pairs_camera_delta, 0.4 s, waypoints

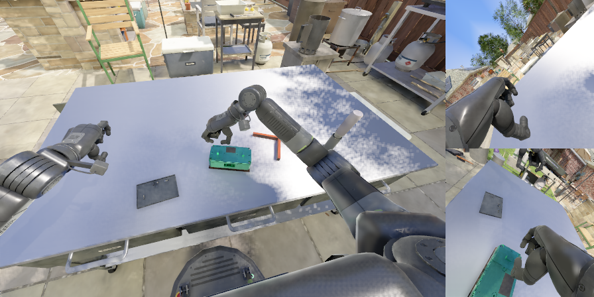R -21 -19 629, -2 68 74, -99 -10 6, 13, tips 17 27 106, 17 67 107, 6 44 74, -10 40 66, -22 39 59. L -365 -13 523, -12 20 97, -2 98 -20, 32, tips 16 -14 109, 16 -79 109, 6 -44 74, -10 -40 66, -22 -39 59. Base. Head -13 48. Camera 592, 1 -63 -78

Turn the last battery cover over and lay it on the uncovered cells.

R: position x=+0 y=+37 z=+44 rotation rx=+2.6 ry=+0.6 rz=-0.3 grip=+1 thumb thumb_x=+0 thumb_y=-1 thumb_z=+0 index index_x=+0 index_y=+0 index_z=+0 middle middle_x=+0 middle_y=+0 middle_z=+0 ring ring_x=+0 ring_y=+0 ring_z=+0 little little_x=+0 little_y=+0 little_z=+0 | L: position x=+0 y=+0 z=+0 grip=-1 thumb thumb_x=+0 thumb_y=+0 thumb_z=+0 index index_x=+0 index_y=+0 index_z=+0 middle middle_x=+0 middle_y=+0 middle_z=+0 ring ring_x=+0 ring_y=+0 ring_z=+0 little little_x=+0 little_y=+0 little_z=+0 | base forward=+0 left=+0 turn_left=+0.0
